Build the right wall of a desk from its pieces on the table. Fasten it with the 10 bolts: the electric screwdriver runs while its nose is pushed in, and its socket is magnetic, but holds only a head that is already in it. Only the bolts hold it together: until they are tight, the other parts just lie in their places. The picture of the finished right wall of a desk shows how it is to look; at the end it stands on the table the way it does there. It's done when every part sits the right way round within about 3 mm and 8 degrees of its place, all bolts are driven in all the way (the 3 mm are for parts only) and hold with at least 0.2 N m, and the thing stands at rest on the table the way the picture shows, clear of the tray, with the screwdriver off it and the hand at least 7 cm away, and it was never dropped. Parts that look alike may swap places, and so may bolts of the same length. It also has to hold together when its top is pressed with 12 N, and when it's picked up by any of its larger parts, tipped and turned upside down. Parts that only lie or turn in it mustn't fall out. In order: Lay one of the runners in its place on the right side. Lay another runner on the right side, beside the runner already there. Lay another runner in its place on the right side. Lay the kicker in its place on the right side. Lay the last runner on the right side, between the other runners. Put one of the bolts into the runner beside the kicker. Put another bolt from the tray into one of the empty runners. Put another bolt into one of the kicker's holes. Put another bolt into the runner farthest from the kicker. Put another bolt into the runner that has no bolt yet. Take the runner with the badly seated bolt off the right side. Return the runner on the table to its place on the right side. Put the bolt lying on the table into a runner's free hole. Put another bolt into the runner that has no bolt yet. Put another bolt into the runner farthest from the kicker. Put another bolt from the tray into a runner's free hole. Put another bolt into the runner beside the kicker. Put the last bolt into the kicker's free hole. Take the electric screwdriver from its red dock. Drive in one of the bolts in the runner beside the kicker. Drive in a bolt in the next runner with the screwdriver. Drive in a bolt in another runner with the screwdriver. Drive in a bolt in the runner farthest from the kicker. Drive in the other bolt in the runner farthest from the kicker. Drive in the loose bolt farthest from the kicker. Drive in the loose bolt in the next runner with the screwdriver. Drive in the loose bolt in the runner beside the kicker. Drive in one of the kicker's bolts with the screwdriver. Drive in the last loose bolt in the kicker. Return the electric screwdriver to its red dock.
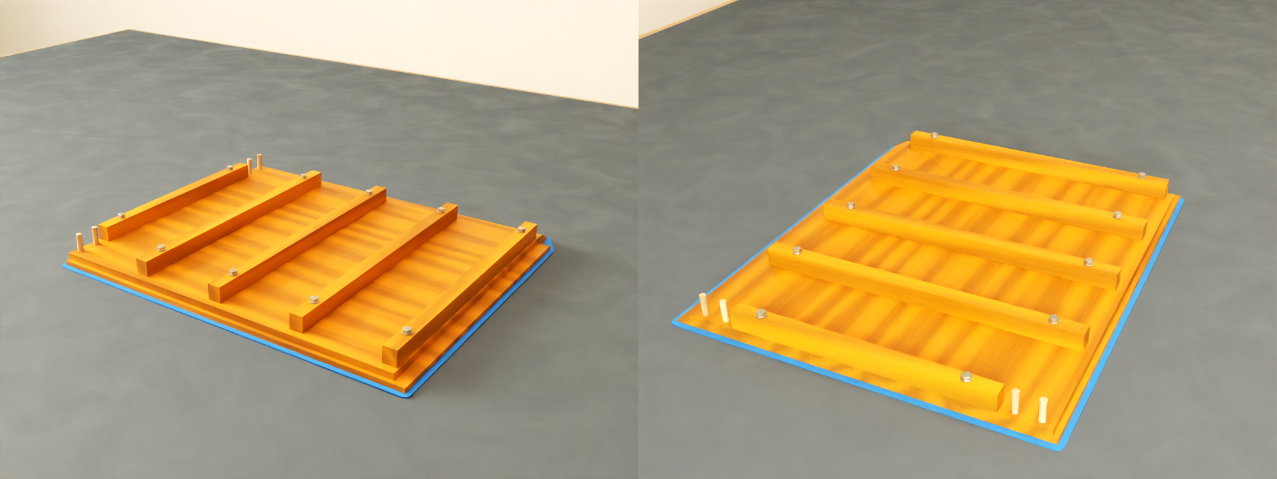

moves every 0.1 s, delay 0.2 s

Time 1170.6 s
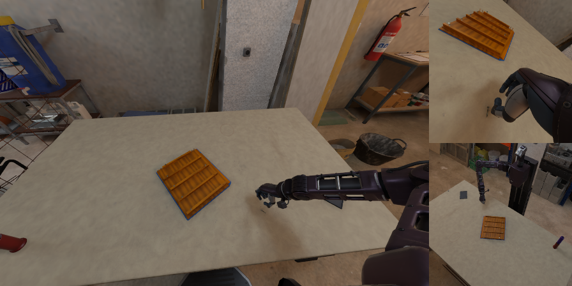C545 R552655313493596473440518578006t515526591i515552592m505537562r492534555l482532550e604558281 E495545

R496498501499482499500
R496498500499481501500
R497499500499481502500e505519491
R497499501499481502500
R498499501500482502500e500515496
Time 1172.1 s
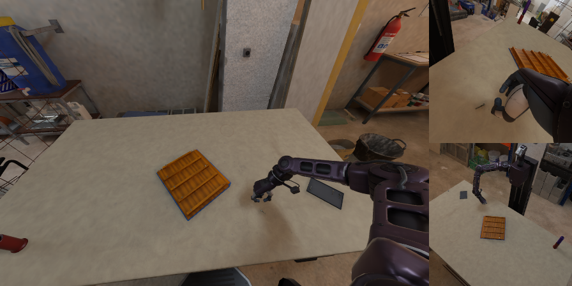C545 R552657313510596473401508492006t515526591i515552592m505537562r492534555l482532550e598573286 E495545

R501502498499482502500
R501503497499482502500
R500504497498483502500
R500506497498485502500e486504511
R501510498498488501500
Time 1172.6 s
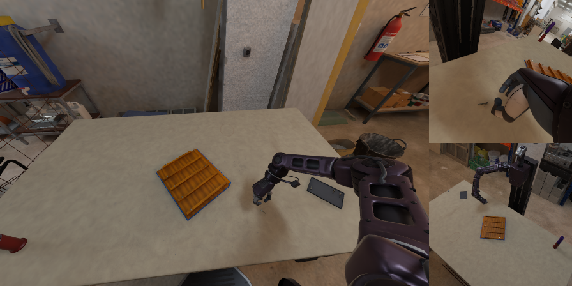C545 R553658312514595474408502460006t515526591i515552592m505537562r492534555l482532550e592575291 E495545

R501514499499491501500
R501517499
R500516499500498500500
R500513498
R499508499
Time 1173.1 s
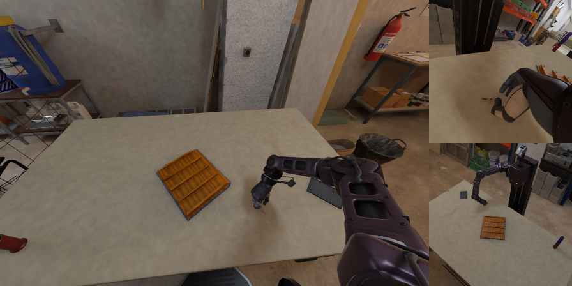C545 R554666311516595474415499447006t515526591i515552592m505537562r492534555l482532550e586580294 E495545

hold
hold
R499500499
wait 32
R500500498
R500501497500499500500
R501503496500498500500
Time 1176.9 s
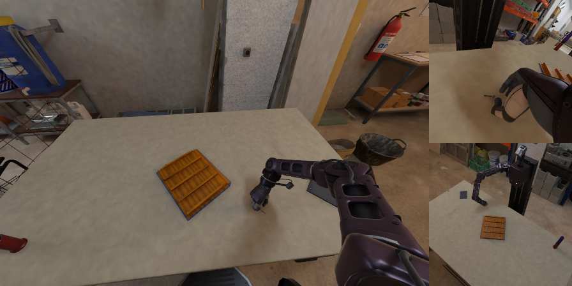C545 R554668311516595474415500447006t515526591i515552592m505537562r492534555l482532550e585582294 E495545

R501503496500498500500
R501502496500498499500
R501502496500498499500
R500503496500498500500
R500504496500498500500
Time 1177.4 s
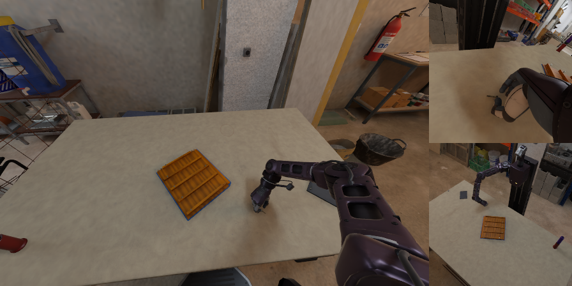C545 R555670309517595474417500444006t515526591i515552592m505537562r492534555l482532550e585583294 E495545

R500504497
R500503498500499500500
R499502499
R499501499
hold
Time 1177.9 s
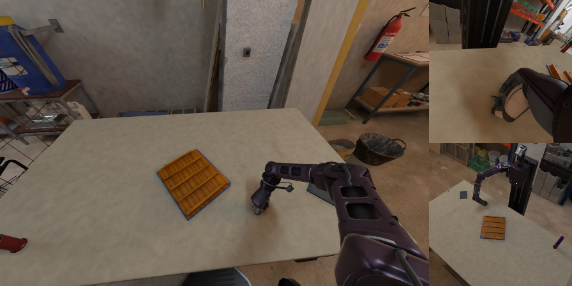C545 R555672308518595474418500442006t515526591i515552592m505537562r492534555l482532550e584584294 E495545

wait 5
R500500500
R500501500
R499501499
hold
R499500499t500503500i501497500
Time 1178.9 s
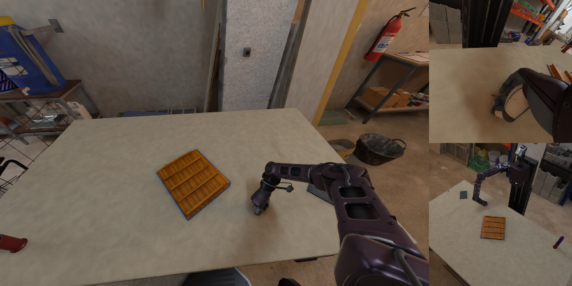C545 R555673308518595474418500442006t515526591i515552592m505537562r492534555l482532550e584585294 E495545

Rt500502499i500498499m500500499
Rt500505498i501495498m500500497r500500498l500500498
R499501499t500505498i500496498l501500498
Rm500500497r500500497
Ri500497499m500500497l501500498
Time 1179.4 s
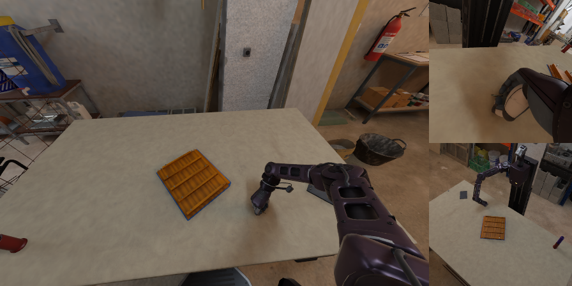C545 R555673308518595474418500442000t515531589i516548590m505537560r492534554l482533549e584585294 E495545

Rt500502500r500500498
R499501499m500500497r500500498l500500498
Ri500500501r500500498l500500498
Rt500500501m500500498r500500498
Ri500500501r500501499l500501499
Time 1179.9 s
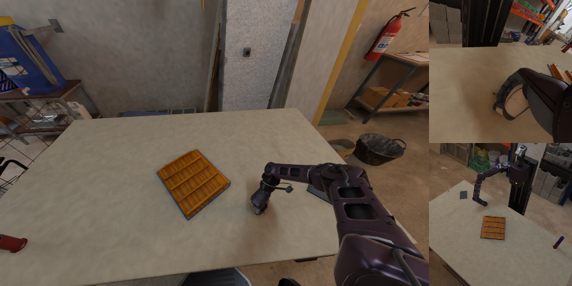C545 R555673308518595475418500442000t515533589i516546590m505537556r492534551l483533546e583585294 E495545

Rt500502500i500498500
Ri500498499m500501499r499501499l500501499
Rt500503499i500497499r499501498
Rm500501498l500501499
Rt500503499l500501499
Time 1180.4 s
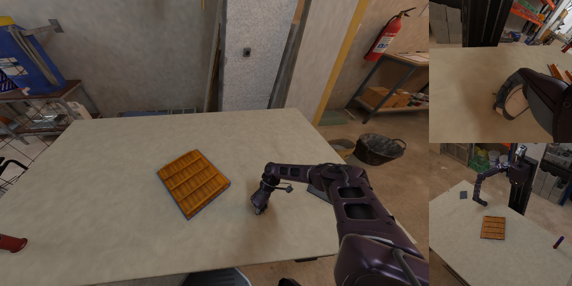C545 R555673308518595475418500442000t515533589i516545590m505538554r491535549l482534544e583585294 E495545

Rr500501499
Rr500501499l500501499e509536470
R500500499
R505497500t499502500i500499500
R503495500m500500501l500499501
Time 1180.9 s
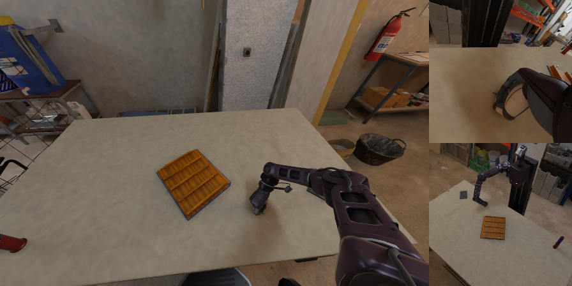C545 R554673308517595474419499442000t515533589i516545590m505538553r491536547l482535543e585592288 E495545

R498492501r500499501e504491502
R499490500i500498499m500500502
R500489499r500499501
R500491499m500499501r500500501e504491501
Rm500499501l501500501
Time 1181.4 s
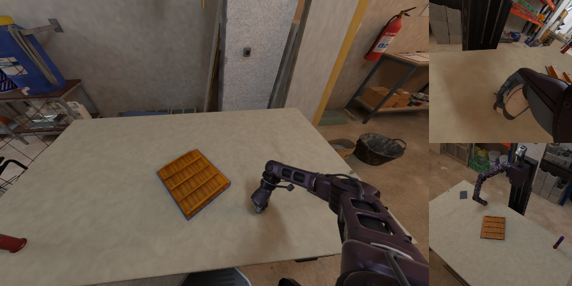C545 R555669308518595475418500442000t515534589i516545591m505538555r491535548l482534544e588590287 E495545

Rr500500501
hold
hold
hold
Rm500500501
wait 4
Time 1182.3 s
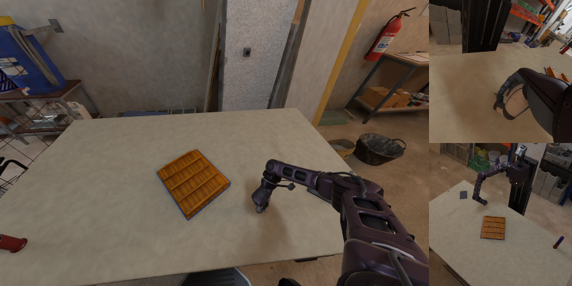C545 R555668308518595475418500442000t515534589i516545591m505537556r492535549l482534545e588589287 E495545

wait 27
Rt501502499
hold
Rt501502500
R499497499
R499493499
R499488499501500500500e507488502
R499484500502501500500
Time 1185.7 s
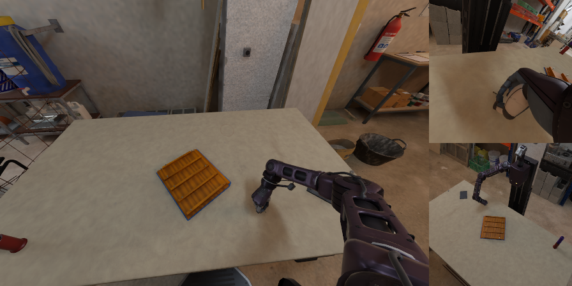C545 R555667308518595474418500442000t515534590i516545591m505537556r492535549l482534545e589588287 E495545

R496479503504503501500e511482500
R493474507506504502500
R488474511509505503500t500502499
R484477514511506503500
R482479515513507503500
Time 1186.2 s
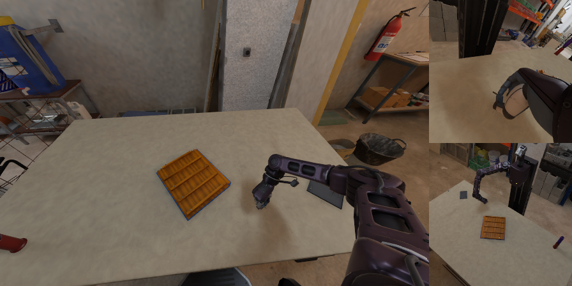C545 R553657311515597481416503446000t515534590i516545591m505537556r492535549l482534545e595579286 E495545

R481481516514508503500
R480482515514508504500
R480484513514507503500
R480485510515507502500
R479484510515507502500
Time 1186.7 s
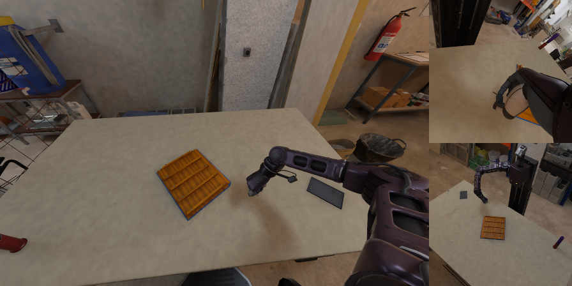C545 R543646320509600504409510459000t515534590i516545591m505537556r492535549l482534545e599574284 E495545

R479484509514507502500
R478485508514507501500
R479486506513506501500e500494502
R481488504511505501500
R486491503509504500500
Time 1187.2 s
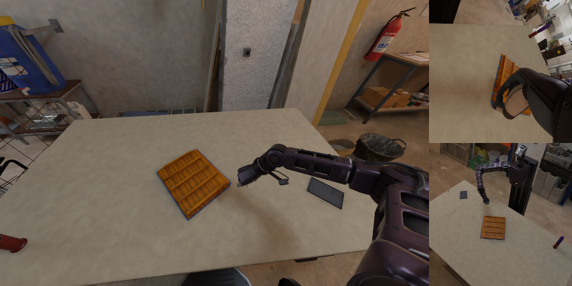C545 R532638326509595529405517475000t515534590i516545591m505537556r492535549l482534545e600572284 E495545

R490495502506502500500
R494497501503501500500
hold
hold
hold
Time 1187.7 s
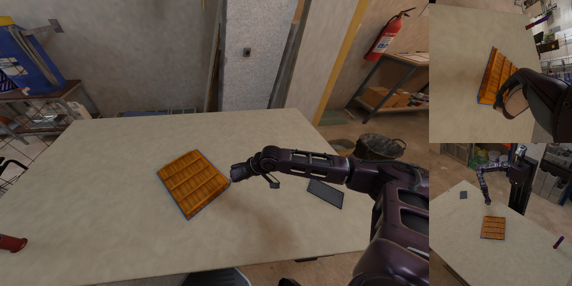C545 R527635328510591540403519482000t515534590i516545591m505537556r492535549l482534545e599572285 E495545

hold
R499501499
R499507499
R499515499e501514500
R499521499e501523500
R499523500e502526500
R499522500e502523500
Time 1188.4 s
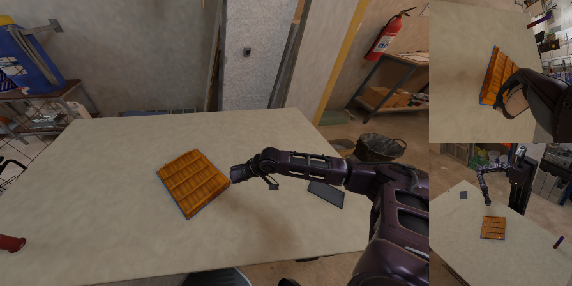C545 R527637328510591540403519482000t515534590i516545591m505537556r492535549l482534545e599573285 E495545

R499517499e502518501
R499508499
hold
hold
hold
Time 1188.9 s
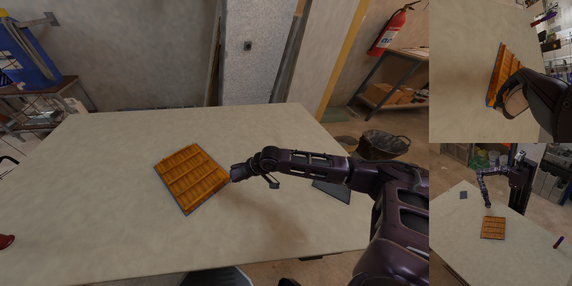C545 R527635328510591540403519482000t515534590i516545591m505537556r492535549l482534545e599572285 E495545

hold
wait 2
R498500500501500500500
R496501501503501501500t499502499
R494502503506502502500
R491503506509503503500
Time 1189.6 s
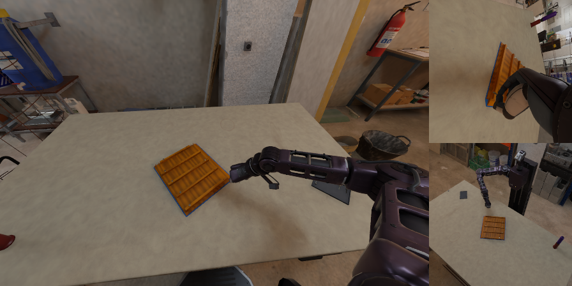C545 R526636329510591541403519483000t515534590i516545591m505537556r492535549l482534545e599572285 E495545

R489506508512504503500t500502499
R487508509515505504500
R486508510516505504500
R486508511517505504500
R486507510517506504500
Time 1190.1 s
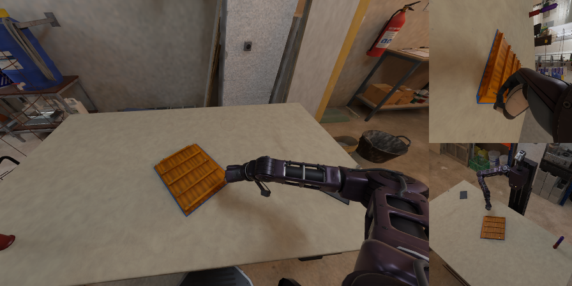C545 R521639334509580560401515494000t515534590i516545591m505537556r492535549l482534545e597581284 E495545

R487505508517506503500
R489503506516506503500
R492503504516507504500
R495502503517507503500
R496502502516507503500e492527483
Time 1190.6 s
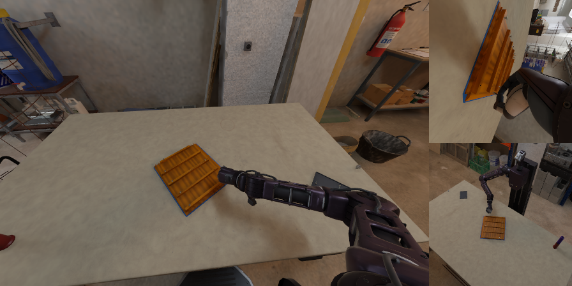C545 R515641339512559580401508509000t515535590i516545591m505537556r492535549l482534545e592597277 E495545

R496503501514506502500
R496504500512505501500
R497504500508504501500
R498504500505502500500
R499503500503501500500
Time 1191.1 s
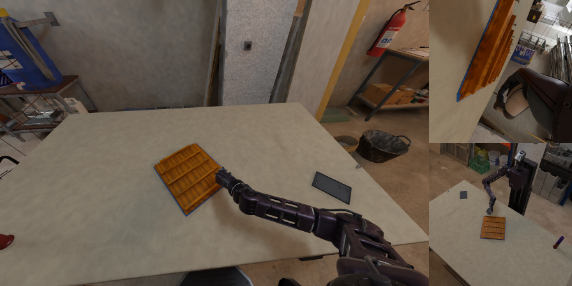C545 R514641341519540590402501521000t515535590i516545591m505537556r492535549l482534545e587607270 E495545

hold
hold
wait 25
Rt501501500
hold
hold
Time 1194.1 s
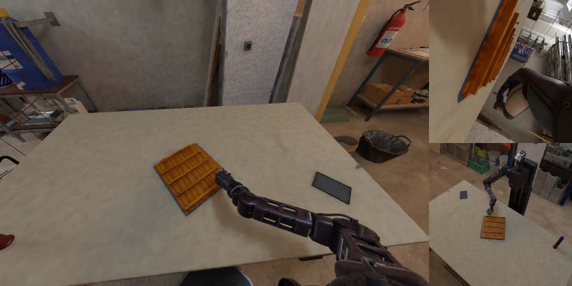C545 R514642341520538590402500521000t515535590i516545591m505537556r492535549l482534545e587609268 E495545

hold
hold
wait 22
Rt500501499
hold
hold
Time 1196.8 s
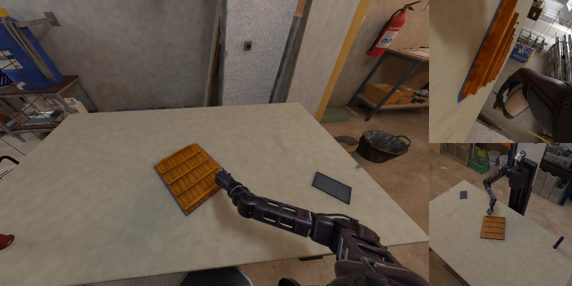C545 R514642341520538590402500521000t515535590i516545591m505537556r492535549l482534545e587609268 E495545

hold
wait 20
R499500500500500499500
R498503500500500497500
R498505500501500496500
R498505500501500497500
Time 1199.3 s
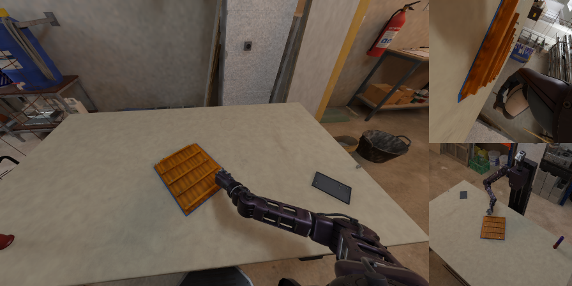C545 R513642341520538590402502521000t515534590i516545591m505537556r492535549l482534545e586609269 E495545

R499503500501500498500
hold
R499500499500500499500t499501500
hold
R499500500
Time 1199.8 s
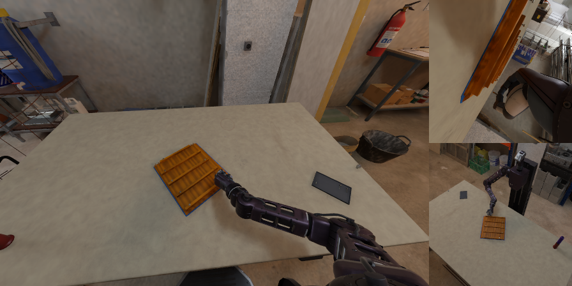C545 R513644341522536591402506521000t515534590i516545591m505537556r492535549l482534545e585610269 E495545

Re498505493
hold
hold
hold
hold
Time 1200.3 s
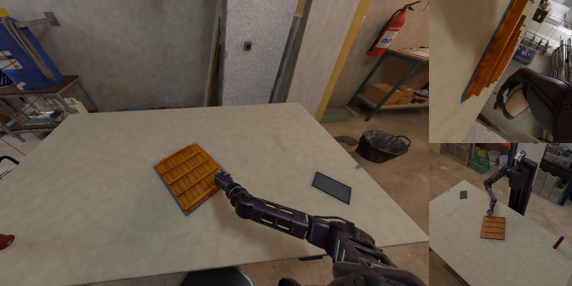C545 R513644341522536591402506521000t515534590i516545591m505537556r492535549l482534545e585611267 E495545

hold
hold
hold
hold
hold
Rt500502499
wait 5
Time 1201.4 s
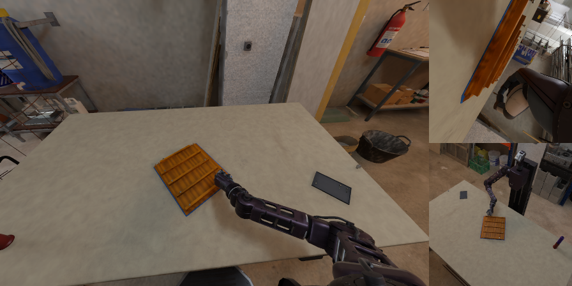C545 R513644341522536591402506521000t515535590i516545591m505537556r492535549l482534545e585611267 E495545

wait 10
Rt501501500
hold
hold
hold
hold
Rt500502499
hold
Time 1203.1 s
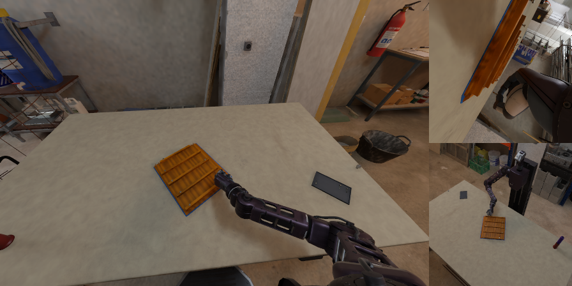C545 R513644341522536591402506521000t515534590i516545591m505537556r492535549l482534545e585611267 E495545

hold
hold
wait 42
R499503499
R499508499
R500509500
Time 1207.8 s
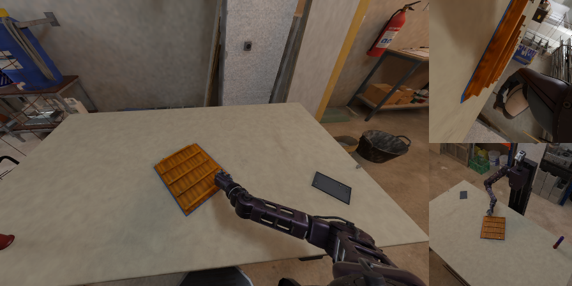C545 R513645341522536591402506521000t515534590i516545591m505537556r492535549l482534545e584611267 E495545

R500509500
R499507499
R499504499
R500502500
hold
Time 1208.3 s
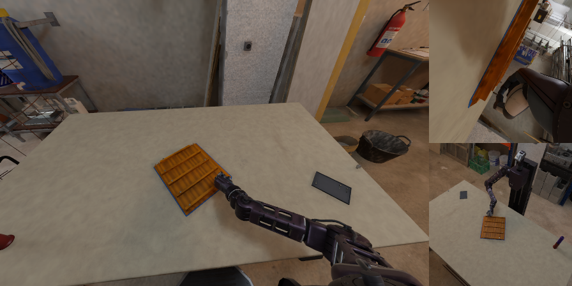C545 R513649340522536591402506521000t515534590i516545591m505537556r492535549l482534545e583613266 E495545

hold
hold
Re497506491
hold
hold
hold
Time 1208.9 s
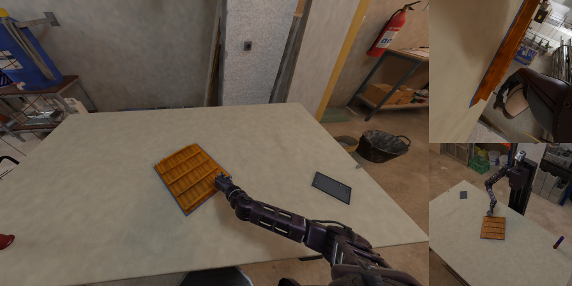C545 R513649341522536591402506521000t515535590i516545591m505537556r492535549l482534545e582615263 E495545

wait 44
R499501500
R498501500
hold
hold
R499501500
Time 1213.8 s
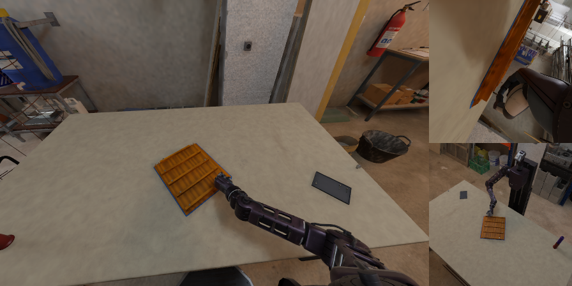C545 R513649341522536591402506521000t515535590i516545591m505537556r492535549l482534545e582615263 E495545

Rt500501499i500499499
R500501500t500501500i500499500
R500501500t500498500i500502500
Rt500496500i500504500
R499500499t500493500i499507500m500500502r500499502l500499502
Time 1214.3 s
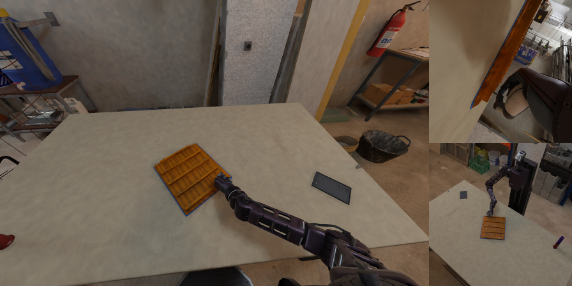C545 R513650341522536591402506521000t515534590i516545591m505537556r492535549l482534545e582615263 E495545

Rm500500504r500499504l500499503
Rm500500505r500499504l500499504
R499500500t500498501r500500504
Rl500500502
Rm500500501l500500501
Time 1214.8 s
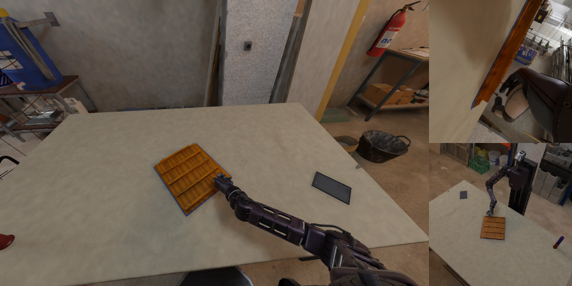C545 R513650341522536591402506521004t515528590i515552591m505537561r492534554l483533549e582615263 E495545

hold
hold
hold
Re492512483
hold
hold
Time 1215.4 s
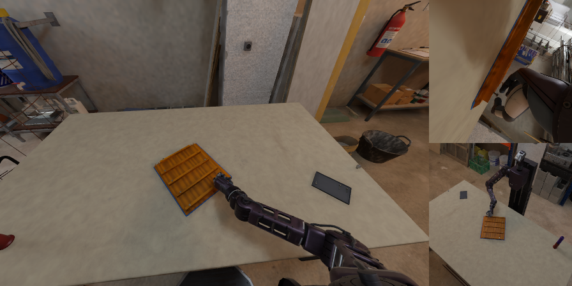C545 R513650341521536591402506521005t515527591i515552591m506536562r492534555l482533550e580617260 E495545

hold
hold
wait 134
R499499500
R499496500
R499492500
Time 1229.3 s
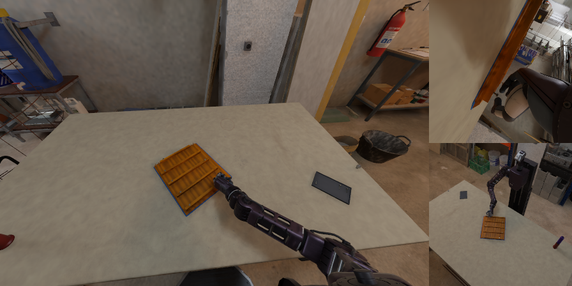C545 R513650341522536591402506521005t515527591i515552591m506536562r492534555l482533550e580618259 E495545

R501487501498501500500
R503484502495502501500
R507484503491504501500
R510485504488505502500t500499500
R512488506486506502500
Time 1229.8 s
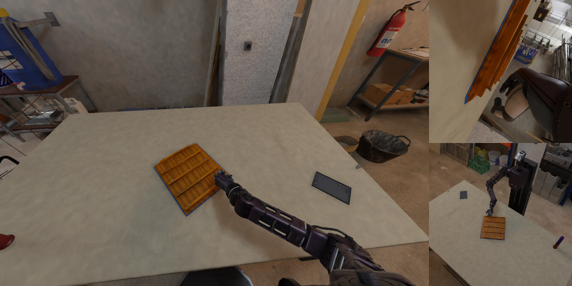C545 R514644341523541588403506523005t515527591i515552591m506536562r492534555l482533550e583614264 E495545

R514491507484507503500
R513493509483508504500
R512494510483508505500
R510496510483508505500
R509497510484508506500
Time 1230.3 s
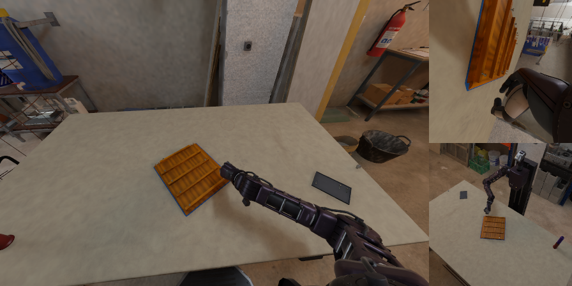C545 R522640345530568567406508534006t515526591i515552591m506536562r492534555l482533550e587605273 E495545

R508497510484509506500
R507497509485508506500
R506498508487507506500
R506498507489506505500
R504499505492505504500
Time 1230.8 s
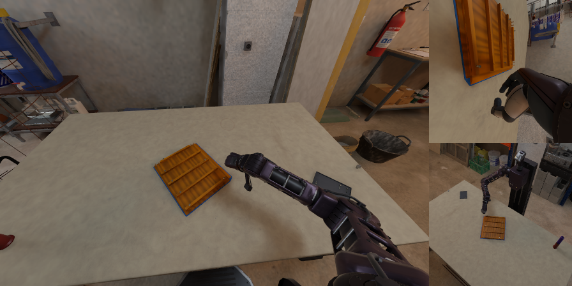C545 R527639349529586541411509545006t515526591i515552591m506536562r492534555l482533550e586600280 E495545

R502499503495503503500
hold
R500499499
hold
hold
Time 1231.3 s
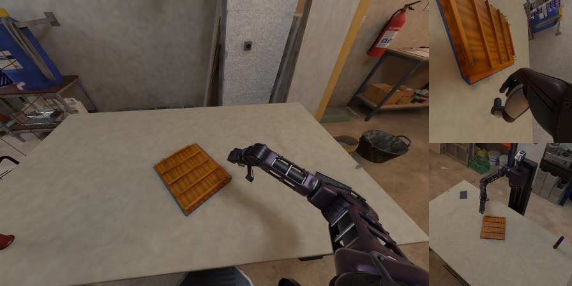C545 R529639350527591532413509549006t515526591i515552591m506536562r492534555l482533550e586599281 E495545

hold
B498500495
B493499482
B485498464
B479498449
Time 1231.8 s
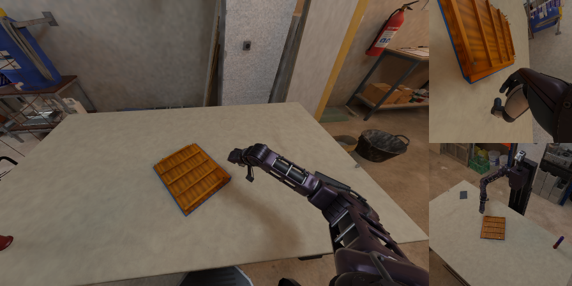C546 R529639350527591532413509549006t515526591i515552591m506536562r492534555l482533550e587599280 E495545

B475498441
R499499499 B475498440
B478498448
B484499461
B492499478
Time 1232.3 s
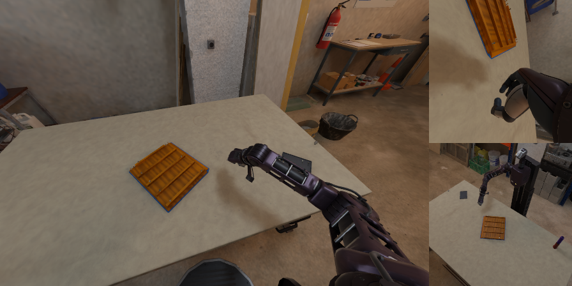C545 R528639351527591532413509549006t515526591i515552591m506536562r492534555l482533550e586599282 E495545

B499497493
B503490500
B506480501
B509469500
B511461500
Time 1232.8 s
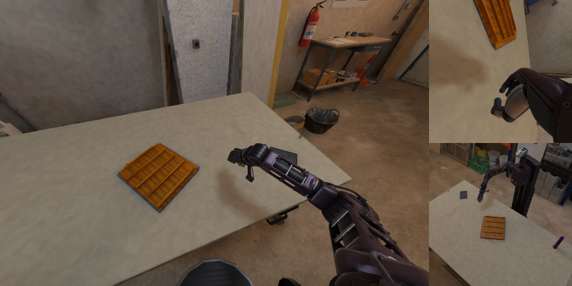C545 R529639350527591532413509549006t515526591i515552591m506536562r492534555l482533550e588599281 E495545

B513453500
B515447500
B516444500
B516442499
B517441499
